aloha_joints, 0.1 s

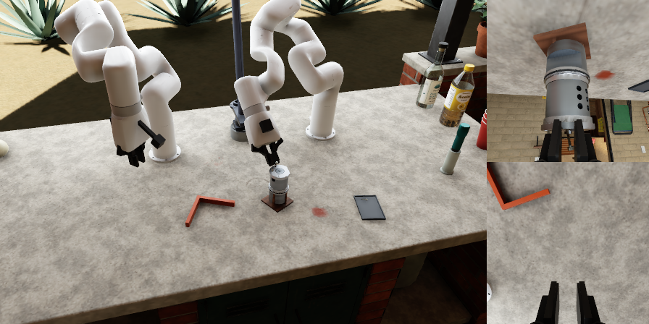R joints 56 -37 -54 127 -30 78 -32, 431 -411 270, 0 0 -100, 72 -69 0, 17. L joints -29 -51 90 144 13 26 -112, 377 8 153, 70 18 -69, -23 97 2, 12. Camera 1367 -335 930, -77 19 -61, 24 97 0
[-0.504, -0.890, 1.578, 2.511, 0.221, 0.459, -1.956, 0.13, 0.973, -0.643, -0.945, 2.218, -0.521, 1.369, -0.561, 0.19]

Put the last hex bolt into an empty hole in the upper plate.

[-0.505, -0.886, 1.576, 2.509, 0.221, 0.461, -1.959, 0.24, 0.973, -0.643, -0.945, 2.218, -0.521, 1.369, -0.561, 0.19]
